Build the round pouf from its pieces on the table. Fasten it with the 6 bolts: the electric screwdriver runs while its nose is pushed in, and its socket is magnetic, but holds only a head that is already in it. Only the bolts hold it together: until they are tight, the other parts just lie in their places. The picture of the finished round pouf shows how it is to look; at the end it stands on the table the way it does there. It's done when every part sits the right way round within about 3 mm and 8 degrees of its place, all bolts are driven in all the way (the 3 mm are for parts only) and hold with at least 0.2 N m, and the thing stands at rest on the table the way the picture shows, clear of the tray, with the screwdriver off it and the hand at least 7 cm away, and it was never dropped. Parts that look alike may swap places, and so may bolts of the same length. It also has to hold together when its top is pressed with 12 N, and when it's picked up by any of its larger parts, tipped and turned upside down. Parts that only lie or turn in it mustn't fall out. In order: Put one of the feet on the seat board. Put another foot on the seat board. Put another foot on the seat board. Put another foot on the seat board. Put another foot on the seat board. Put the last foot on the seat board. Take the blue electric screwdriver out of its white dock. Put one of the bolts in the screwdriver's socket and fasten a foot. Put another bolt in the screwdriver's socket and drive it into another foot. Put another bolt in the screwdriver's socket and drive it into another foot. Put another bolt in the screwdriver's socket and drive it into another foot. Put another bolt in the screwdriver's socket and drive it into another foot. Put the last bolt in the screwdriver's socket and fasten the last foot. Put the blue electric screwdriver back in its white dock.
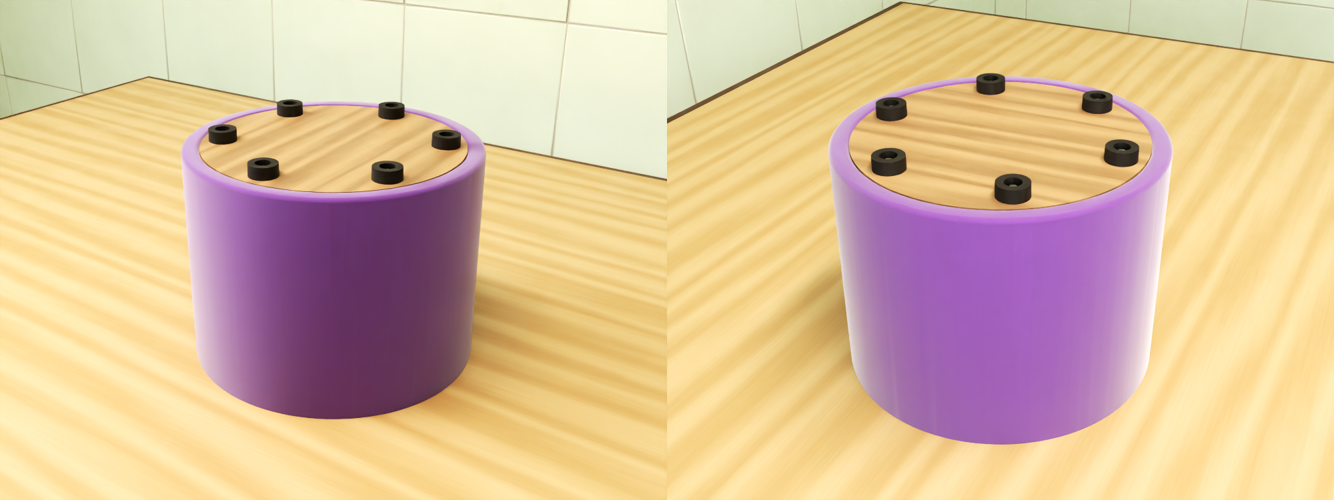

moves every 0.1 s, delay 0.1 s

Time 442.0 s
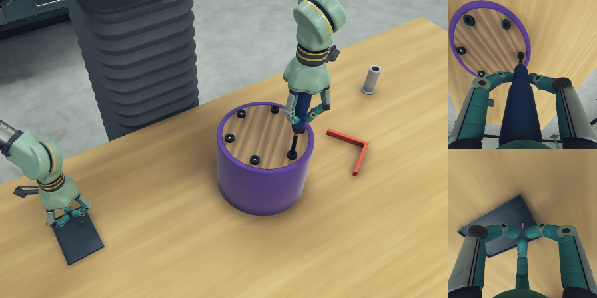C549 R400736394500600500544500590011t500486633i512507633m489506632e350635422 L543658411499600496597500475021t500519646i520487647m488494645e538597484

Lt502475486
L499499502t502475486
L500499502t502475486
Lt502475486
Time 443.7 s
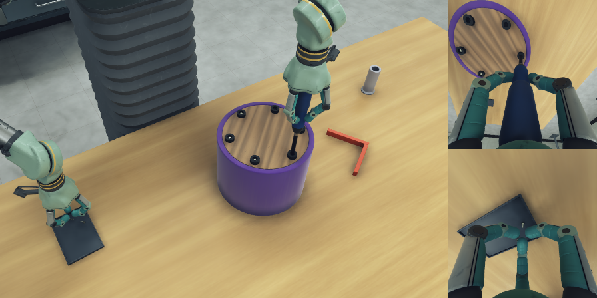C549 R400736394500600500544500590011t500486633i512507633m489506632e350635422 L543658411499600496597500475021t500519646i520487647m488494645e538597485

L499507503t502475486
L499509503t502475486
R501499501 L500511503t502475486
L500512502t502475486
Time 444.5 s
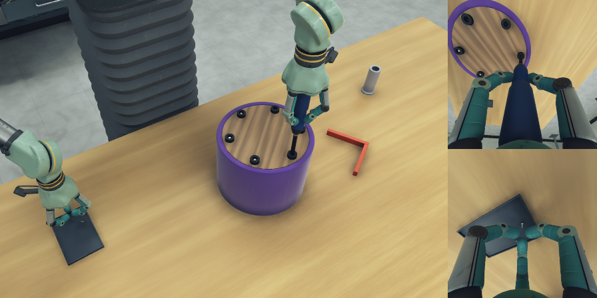C549 R400736395500600500544500590011t500486633i512507633m489506632e350635421 L543660411500600495597499475021t500519646i520487647m489494645e538599484

L501521502
hold
L501521502
hold
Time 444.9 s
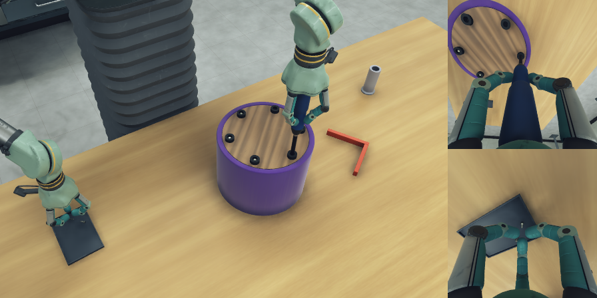C549 R400736395500600500544500590011t500486633i512507633m489506632e351635421 L543660411500600495597499475021t500518646i520486646m489494645e537599484

L501522503
hold
hold
hold
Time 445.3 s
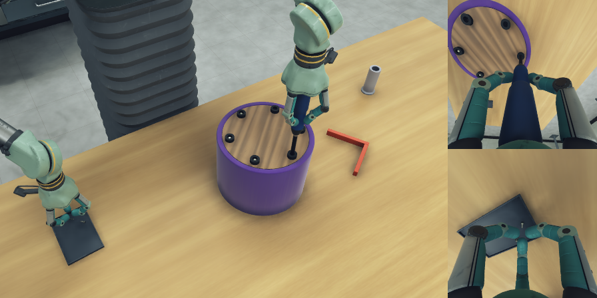C549 R400736395500600500544500590011t500486633i512507633m489506632e351635421 L543660411500600495597499475021t500518646i520486646m489494645e537599484

hold
hold
hold
hold
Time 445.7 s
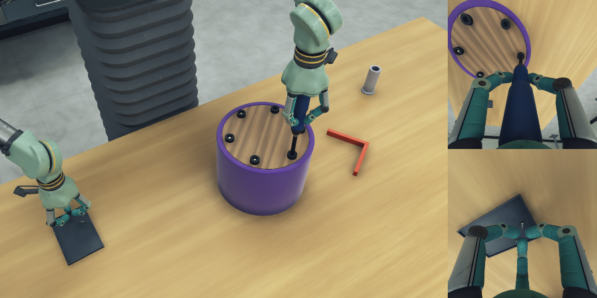C549 R400736395500600500544500590011t500486633i512507633m489506632e351635421 L543660411500600495597499475021t500518646i520486646m489494645e537599484

hold
L501521502
L501522502
hold
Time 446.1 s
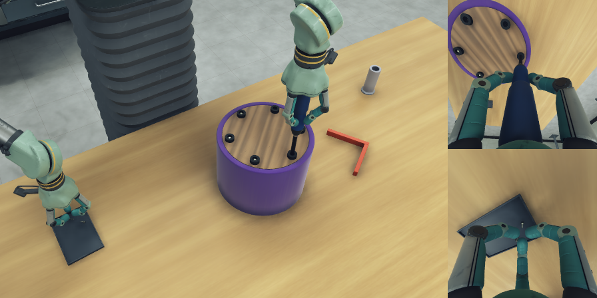C549 R400736395500600500544500590011t500486633i512507633m489506632e351635421 L543660411500600495597499475021t500518646i520486646m489494645e537599484

hold
hold
hold
hold
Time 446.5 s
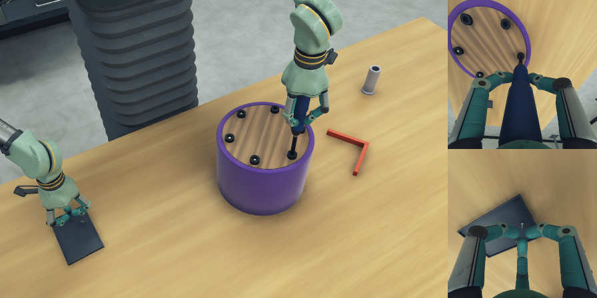C549 R400736395500600500544500590011t500486633i512507633m489506632e351635421 L543660411500600495597499475021t500518646i520486646m489494645e537599483

L501522503
hold
hold
hold
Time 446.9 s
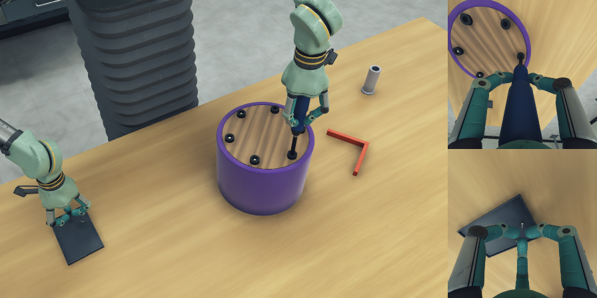C549 R400736395500600500544500590011t500486633i512507633m489506632e351635421 L543661411500600495597499475021t500518646i520486646m489494645e537600483

hold
hold
hold
Lm528510480
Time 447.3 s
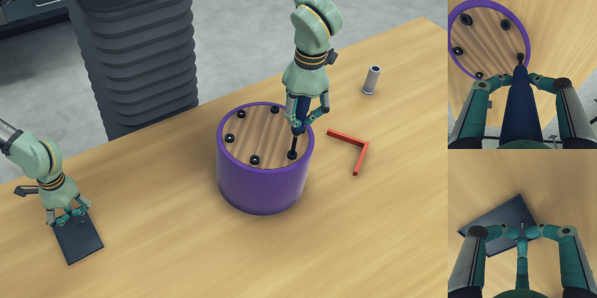C549 R400736395500600500544500590011t500486633i512507633m489506632e351635421 L543661411501600496597498476020t500518646i515483646m487499644e537600483

L500522503
hold
hold
hold
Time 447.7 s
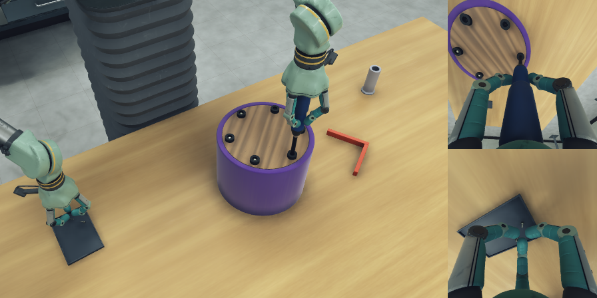C549 R400736395500600500544500590011t500486633i512507633m489506632e351635421 L543661411501600495597498475020t500518646i516484646m487498644e537600484

hold
hold
hold
Le499505498
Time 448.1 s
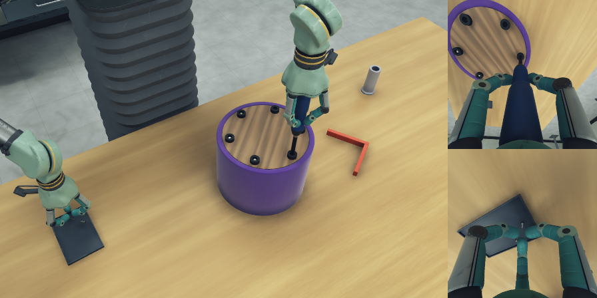C549 R400736395500600500544500590011t500486633i512507633m489506632e351635421 L543661411501600495597498475020t500518646i516484646m487498644e537600484

Lt500480489i477518485m523509485
Lt500492497i491508496m509504496
L500521503t500501500i501500500m499500500
L500520503501500502500t500502500i501499500m499499500
